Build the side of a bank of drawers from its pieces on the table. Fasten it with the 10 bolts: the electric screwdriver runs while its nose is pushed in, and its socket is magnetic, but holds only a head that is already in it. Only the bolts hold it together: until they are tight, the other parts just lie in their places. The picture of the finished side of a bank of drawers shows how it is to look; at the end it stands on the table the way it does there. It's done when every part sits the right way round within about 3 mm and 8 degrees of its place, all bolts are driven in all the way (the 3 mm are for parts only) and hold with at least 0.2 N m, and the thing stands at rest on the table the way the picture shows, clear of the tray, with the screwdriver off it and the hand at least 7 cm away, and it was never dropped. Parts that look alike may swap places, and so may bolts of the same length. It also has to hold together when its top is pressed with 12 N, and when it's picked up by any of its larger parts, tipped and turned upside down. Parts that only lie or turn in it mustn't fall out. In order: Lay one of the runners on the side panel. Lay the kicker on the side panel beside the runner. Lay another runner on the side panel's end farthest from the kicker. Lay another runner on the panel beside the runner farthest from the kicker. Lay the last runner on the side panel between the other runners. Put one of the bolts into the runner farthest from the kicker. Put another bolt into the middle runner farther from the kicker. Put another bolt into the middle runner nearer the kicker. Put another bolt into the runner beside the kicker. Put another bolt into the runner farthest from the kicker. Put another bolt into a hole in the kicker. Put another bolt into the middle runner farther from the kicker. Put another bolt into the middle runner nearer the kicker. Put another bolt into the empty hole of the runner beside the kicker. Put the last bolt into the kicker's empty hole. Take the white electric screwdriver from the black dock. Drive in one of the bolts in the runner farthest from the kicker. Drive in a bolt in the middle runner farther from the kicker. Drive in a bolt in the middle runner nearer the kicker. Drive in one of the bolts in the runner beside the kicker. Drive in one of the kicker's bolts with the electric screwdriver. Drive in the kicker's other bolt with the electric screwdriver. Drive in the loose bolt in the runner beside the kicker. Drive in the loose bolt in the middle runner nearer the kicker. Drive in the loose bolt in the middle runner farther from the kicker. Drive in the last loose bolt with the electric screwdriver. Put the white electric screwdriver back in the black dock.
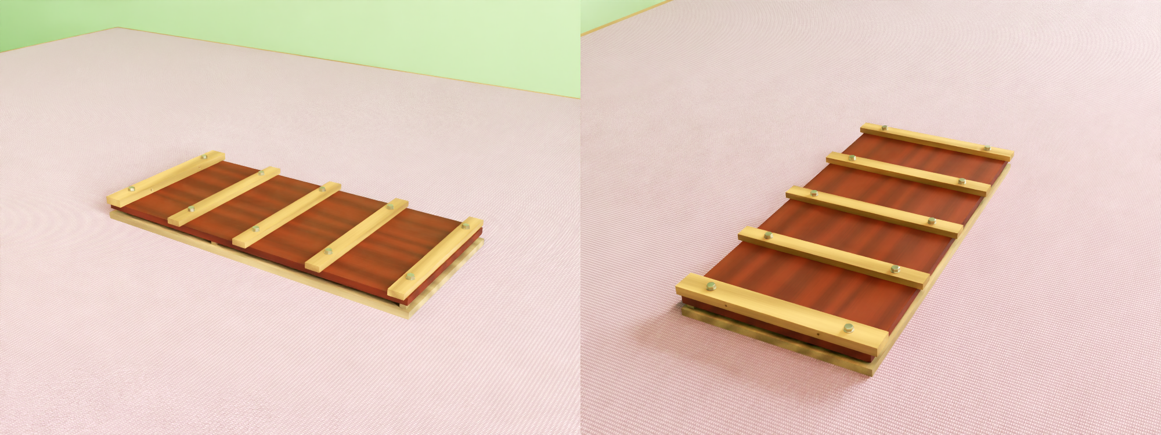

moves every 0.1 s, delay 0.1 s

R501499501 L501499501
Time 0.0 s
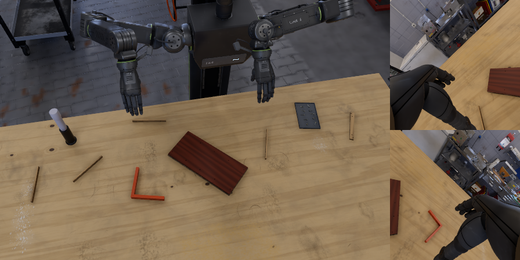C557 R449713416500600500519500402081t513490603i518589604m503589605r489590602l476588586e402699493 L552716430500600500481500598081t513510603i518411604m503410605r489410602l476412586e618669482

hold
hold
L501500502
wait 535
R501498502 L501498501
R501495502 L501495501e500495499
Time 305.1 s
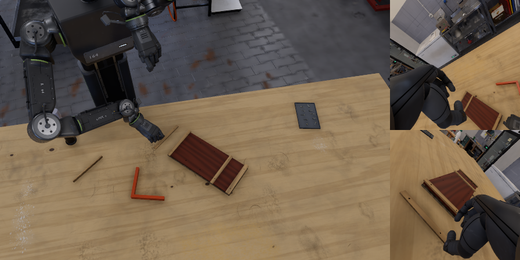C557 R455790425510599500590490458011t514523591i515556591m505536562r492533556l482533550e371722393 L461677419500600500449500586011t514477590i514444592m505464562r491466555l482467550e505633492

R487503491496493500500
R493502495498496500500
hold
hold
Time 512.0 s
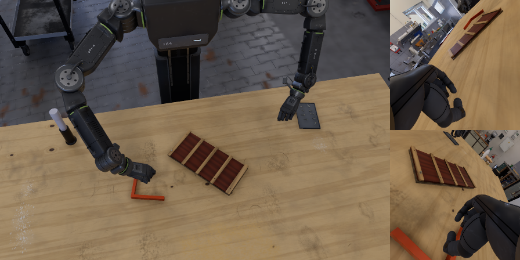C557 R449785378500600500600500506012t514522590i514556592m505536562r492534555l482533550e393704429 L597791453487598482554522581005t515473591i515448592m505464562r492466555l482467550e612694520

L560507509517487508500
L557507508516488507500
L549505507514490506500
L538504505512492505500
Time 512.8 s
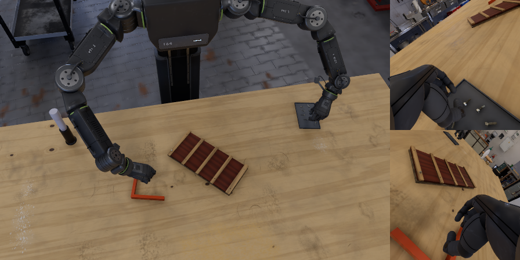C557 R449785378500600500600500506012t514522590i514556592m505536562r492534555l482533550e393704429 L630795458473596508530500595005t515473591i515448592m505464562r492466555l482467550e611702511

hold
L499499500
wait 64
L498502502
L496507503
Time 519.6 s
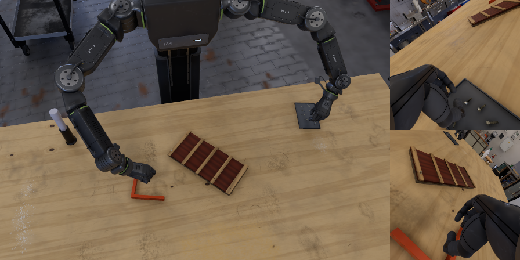C557 R449785378500600500600500506012t514522590i514556592m505536562r492534555l482533550e393704429 L630795458473596509530500595005t515473591i515448592m505464562r492466555l482467550e611702510

L493512504
L492516504e498507492
L493516504
L494515503
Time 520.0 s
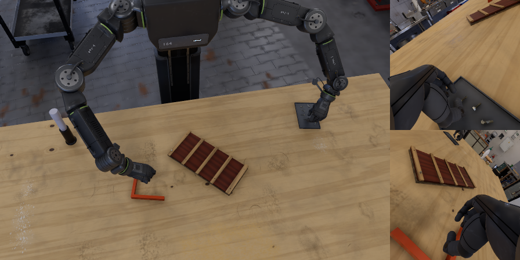C557 R449785378500600500600500506012t514522590i514556592m505536562r492534555l482533550e393704429 L628799459473596509530500595005t515473591i515448592m505464562r492466555l482467550e611704509

L496511502
L497507501
L499504501
L499502501
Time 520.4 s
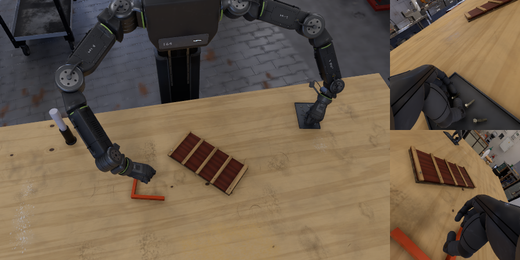C557 R449785378500600500600500506012t514522590i514556592m505536562r492534555l482533550e393704429 L627804460473596508530500595004t515473590i515448592m505464562r492466555l482467550e610707507

hold
Lt499500500i499501500
Lt499496500i500505500
L499501501
Li501504501
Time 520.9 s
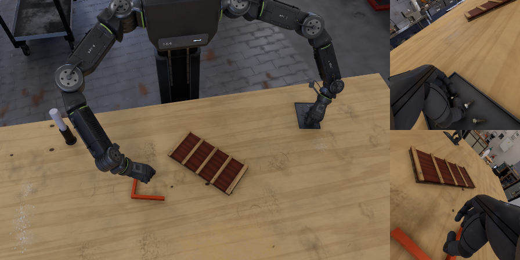C557 R449785378500600500600500506012t514522590i514556592m505536562r492534555l482533550e393704429 L627804460473596508530500595003t515472590i515450591m505464562r492466555l482467550e610707507

Lt500498501i500504501
Lt500498501i500504500
Lt500497501i500504500
L499501501501500500500t500497501
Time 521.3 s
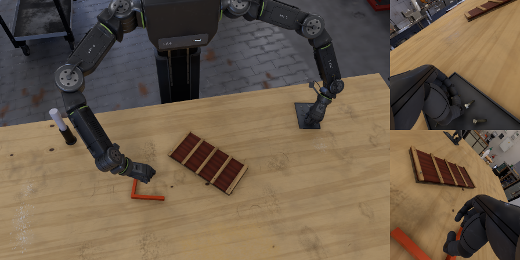C557 R449785378500600500600500506012t514522590i514556592m505536562r492534555l482533550e393704429 L627804459473596508530500595000t515468590i516455592m505464562r492466555l482467550e610707507

Lt500500499i500501499
Lt500499499i500502498m500500498r500500498l500500498
Lm500500497
Lt500498499i500503499r500500497
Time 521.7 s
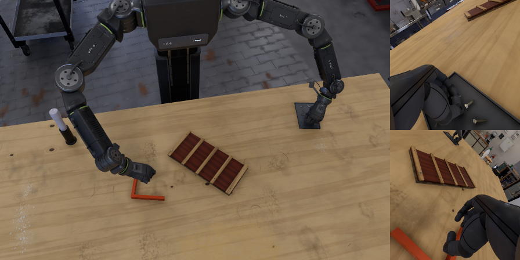C557 R449785378500600500600500506012t514522590i514556592m505536562r492534555l482533550e393704429 L627804459473596509530499595000t515468590i516456591m505464561r492466555l482467549e610707507

Lm500500497l501499498
Lr500500498
Lr500499498l500499498
Lm500499499
hold
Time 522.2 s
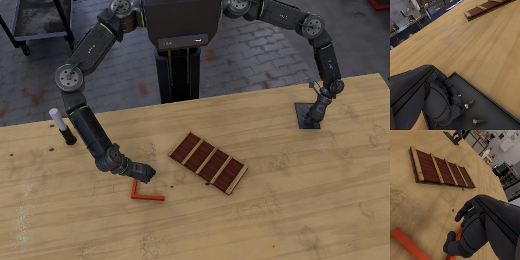C557 R449785378500600500600500506012t514522590i514556592m505536562r492534555l482533550e393704429 L627804459473596509530499595000t515468589i516457591m505463557r492465551l482466546e610707507

L499500502
L499498502
L500495501
L500491501
L500487501
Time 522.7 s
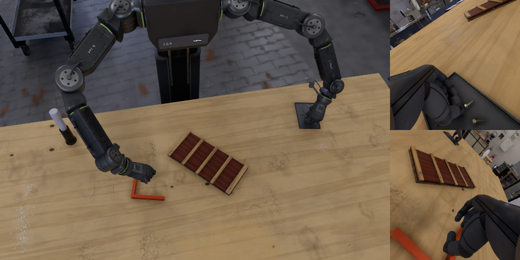C557 R449785378500600500600500506012t514522590i514556592m505536562r492534555l482533550e393704429 L627804460473596509530499595000t515468590i516457591m505463557r492465551l482466545e610707507

L499484501
L499483501
L498485500
L499489501
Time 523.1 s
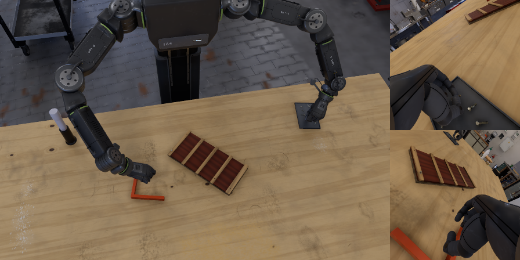C557 R449785378500600500600500506012t514522590i514556592m505536562r492534555l482533550e393704429 L627799460473596509530499595000t515468590i516457591m505463557r492465551l482466545e611703510

L499494501
hold
hold
hold
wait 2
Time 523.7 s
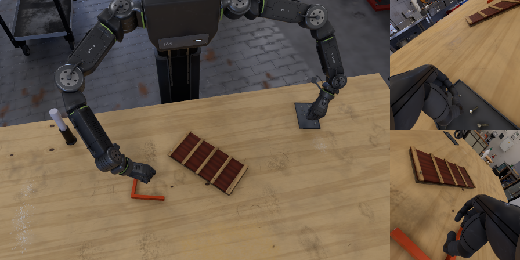C557 R449785378500600500600500506012t514522590i514556592m505536562r492534555l482533550e393704429 L627796460473596509530499595000t515468590i516457591m505463557r492465551l482466545e612701511

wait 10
Lt501497499
hold
hold
hold
hold
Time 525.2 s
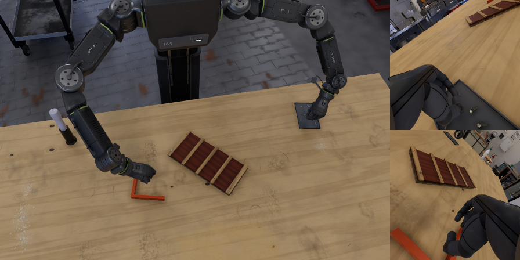C557 R449785378500600500600500506012t514522590i514556592m505536562r492534555l482533550e393704429 L627796460473596509530499595000t515468590i516457591m505463557r492465551l482466545e612701511

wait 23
Lt500498499
R503499498 L498496500499501499500i500502499
R508499495 L495493499498502499500t500499500
R515498490 L489490496496504499500i500501499m500501501l500501501
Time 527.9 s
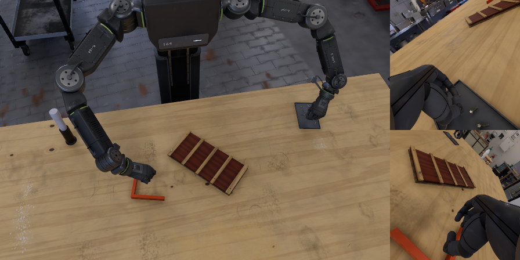C557 R450785378500600500600500506012t514522590i514556592m505536562r492534555l482533550e393704429 L627796460474596509531500595000t515468590i516457591m505463557r492465551l482466545e612700512

R521497486 L481490494494507499500r500500501
R524496483 L472491490491510499500
R525497482 L464494487488513498500m500500501
R522497483 L459496486486515498500r500501501
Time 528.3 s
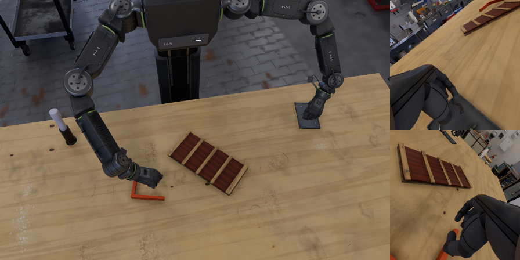C557 R457784372500600500600500506012t514522590i514556592m505536562r492534555l482533550e400706425 L620793457476597503540507591000t515467590i516457591m505464558r492465551l482467546e612698514

R518498486 L457497486486516498500l501500501
R511499492 L457497486486516498500m500500501
L456498486486516497500
L456498485485516497500
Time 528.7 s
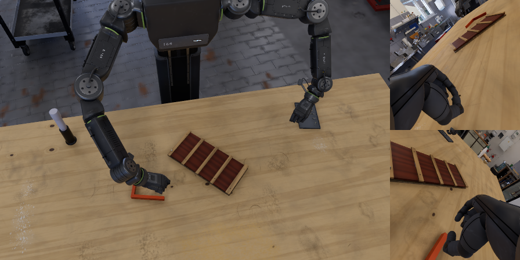C557 R463783368500600500600500506012t514522590i514556592m505536562r492534555l482533550e409708422 L605792451478597491557520580000t515467590i516456591m505464559r492466552l483467547e612697515

L456498485485516497500
R499499501500499500500 L457497485485516498500
L457497486486516498500
L457498486486517498500i500501500
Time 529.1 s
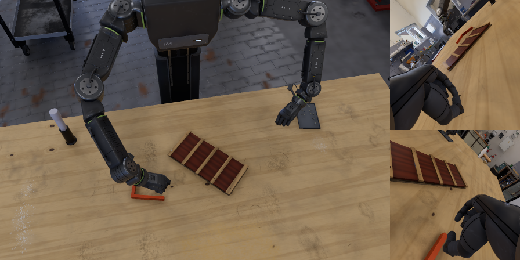C557 R463783367500600500600500507012t514522590i514556592m505536562r492534555l482533550e409708422 L589791445479595478572531562000t515467590i516456591m505464559r492466552l483467547e612699513

L457498486485517497500
L457498486485516497500
L458498486486516498500i500502499
L458498485486516498500
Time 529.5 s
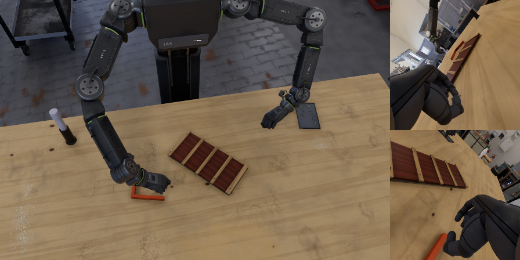C557 R464783367500600500600500507012t514522590i514556592m505536562r492534555l482533550e409708422 L574791439476591465584537540000t515467590i516456592m505464559r492466552l483467547e611703510

L457499484485516497500e494514479
L457499483485516497500
L457498483485516497500
L457498484486516497500
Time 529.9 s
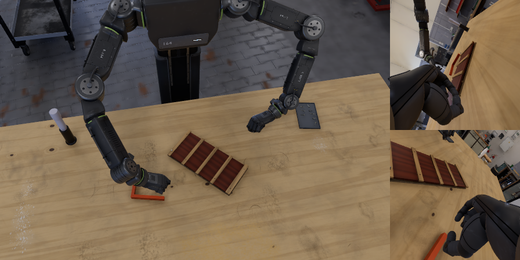C557 R464783367500600500600500507012t514522590i514556592m505536562r492534555l482533550e410707422 L559790433471584455591539515000t515467590i516457592m505464559r492466552l483467547e609708503

L457498485486516497500
L457498486486516497500
L457498486486516498500
L457498486486516498500
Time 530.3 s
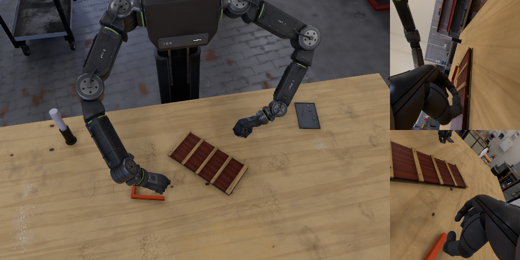C557 R463783367500600500600500507012t514522590i514556592m505536562r492534555l482533550e410707422 L543790427464577447593536489000t515467590i516457592m505464559r492466552l483467547e606714495

L458499485485516497500
L458499485485516497500
L458500484485516497500
L458499484486516497500
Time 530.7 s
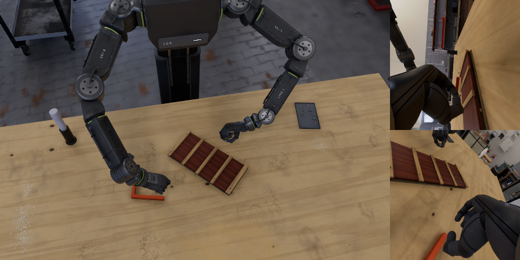C557 R463783367500600500600500507012t514522590i514556592m505536562r492534555l482533550e410707422 L528789421455568442589529465000t515467590i516457592m505464559r492466552l483467547e601719486

L458500483486516497500
L458499484486516497500
L458499484485516497500
L459499484485516497500e472506466
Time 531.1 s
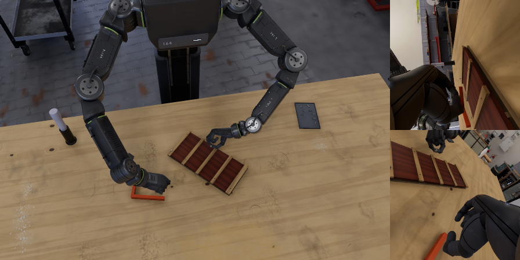C557 R463783367500600500600500507012t514522590i514556592m505536562r492534555l482533550e410707422 L512789415445559441580518443000t515467590i516457592m505464559r492466552l483467547e593724475

L458498483486516497500
L459499483486515497500
L461499485487515497500
L467502488488513497500
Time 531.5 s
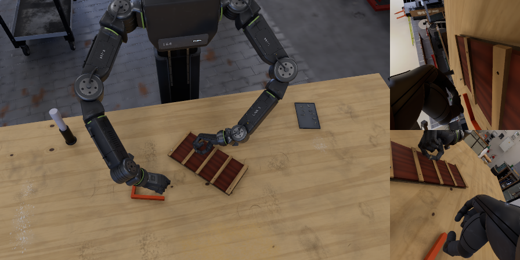C557 R463783367500600500600500507012t514522590i514556592m505536562r492534555l482533550e409708422 L497789408435551443568503427000t515467590i516457592m505464559r492466552l483467547e582726464

L474506491491510498500
L483510494494506499500
L491513498496503499500
L496513500
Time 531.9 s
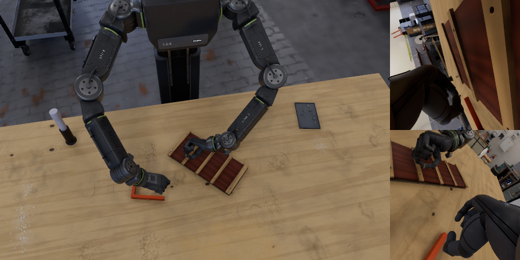C557 R463783367500600500600500507012t514522590i514556592m505536562r492534555l482533550e409708422 L488792405430546446558494419000t515467590i516457592m505464559r492466552l483467547e572728457

L499511501
L500506501500500500500
L501503501
hold
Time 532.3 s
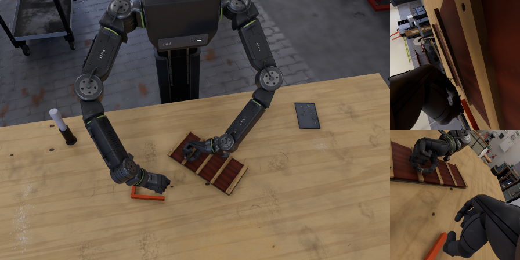C557 R463783367500600500600500507012t514522590i514556592m505536562r492534555l482533550e409708422 L488795405430546446558493419000t515467590i516457592m505464559r492466552l483467547e569731457

hold
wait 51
B499498502
hold
hold
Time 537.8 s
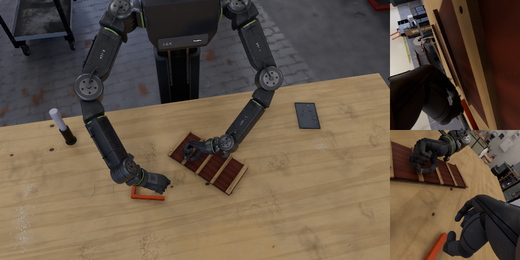C557 R464783367500600500600500507012t514522590i514556592m505536562r492534555l482533550e409708422 L488795405430546446558493419000t515467590i516457592m505464559r492466552l483467547e568731457

hold
hold
hold
hold
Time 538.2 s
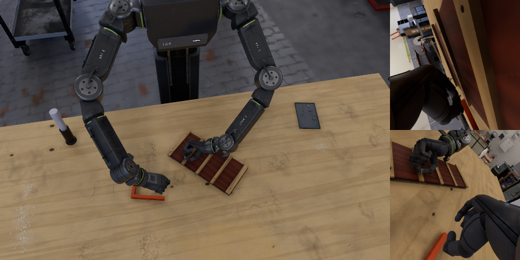C557 R463783367500600500600500507012t514522590i514556592m505536562r492534555l482533550e409708422 L488795405430546446558493419000t515467590i516457592m505464559r492466552l483467547e568731458

hold
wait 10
R500501501 L500501501
R500503501 L500504501
R500503502
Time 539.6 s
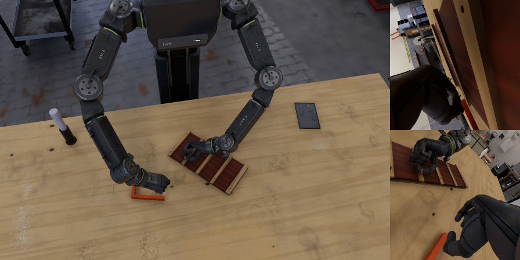C557 R463784367500600500600500507012t514522590i514556592m505536562r492534555l482533550e409708422 L488796405430546446558493419000t515467590i516457592m505464559r492466552l483467547e568731458

hold
hold
hold
R501499501
hold
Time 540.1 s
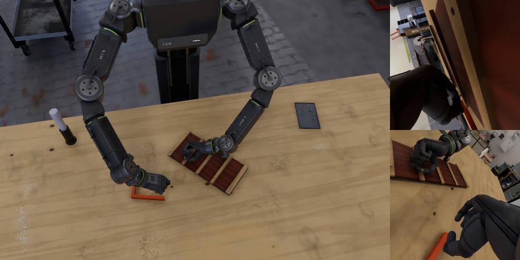C557 R463785368500600500600500507012t514522590i514556592m505536562r492534555l482533550e409708422 L487797405430546446558493419000t515467590i516457592m505464559r492466552l483467547e567732458

hold
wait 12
Lt499499499
hold
hold
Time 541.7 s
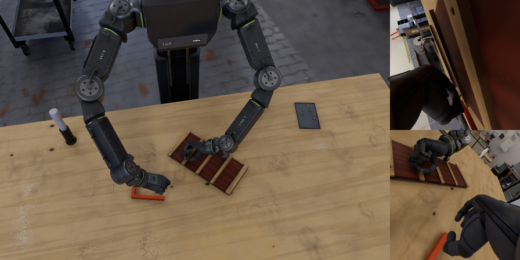C557 R463785367500600500600500507012t514522590i514556592m505536562r492534555l482533550e410708422 L487797405430546446558493419000t515467590i516457592m505464559r492466552l483467547e567732458

hold
hold
hold
hold
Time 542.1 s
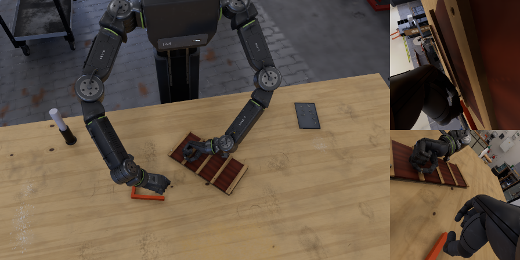C557 R463785367500600500600500507012t514522590i514556592m505536562r492534555l482533550e410708422 L487797405430546446558493419000t514468590i516457592m505464559r492466552l483467547e567732458

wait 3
Lt501498500
hold
hold
Lt500499499i500501499
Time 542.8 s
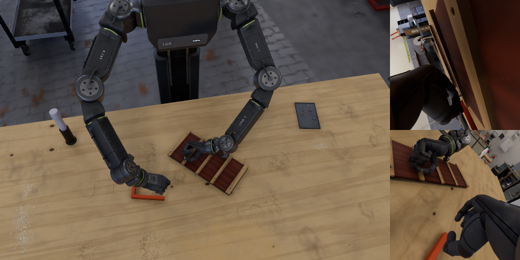C557 R463785367500600500600500507012t514522590i514556592m505536562r492534555l482533550e410708422 L487797405430546446558493419000t514467590i516457592m505464559r492466552l483467547e567732458

hold
hold
hold
hold
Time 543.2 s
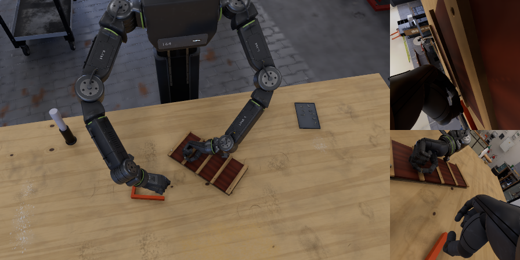C557 R463785367500600500600500507012t514522590i514556592m505536562r492534555l482533550e410708422 L487797405430546446558493419000t514467590i516456592m505464559r492466552l483467547e567732458

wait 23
Lt501499500
hold
hold
hold
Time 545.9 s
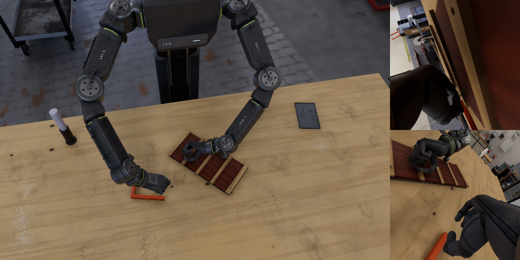C557 R463785367500600500600500507012t514522590i514556592m505536562r492534555l482533550e410708422 L487797405430546446558493419000t515467590i516456592m505464559r492466552l483467547e567732458

hold
hold
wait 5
Lt500499499
hold
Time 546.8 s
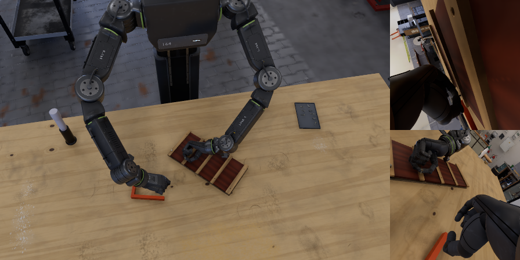C557 R463785367500600500600500507012t514522590i514556592m505536562r492534555l482533550e410708422 L487797405430546446558493419000t515467590i516456592m505464559r492466552l483467547e567732458

hold
hold
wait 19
Li500501500
Lt500499500
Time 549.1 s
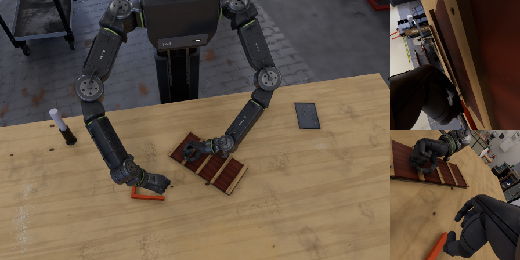C557 R463785367500600500600500507012t514522590i514556592m505536562r492534555l482533550e410708422 L487797405430546446558493419000t515467590i516457591m505464559r492466552l483467547e567732458

Lt500501500i500499500
Lt500502500i500498500
Lt500503500i500497500
Lt500505500i499493500m500500501r500500501l500500501
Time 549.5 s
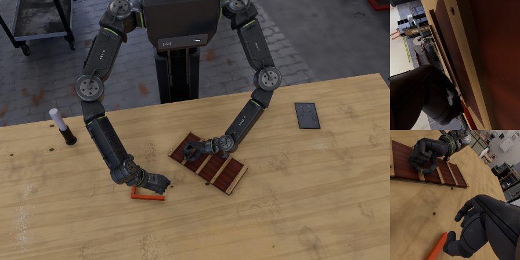C557 R463785367500600500600500507012t514522590i514556592m505536562r492534555l482533550e410708422 L487797405430546446558493419000t515468590i516456592m505464559r492466552l483467547e567732458

Lt500503500m500500502r500500502l500500502
Lm500500503r500500503
hold
Ll500500501
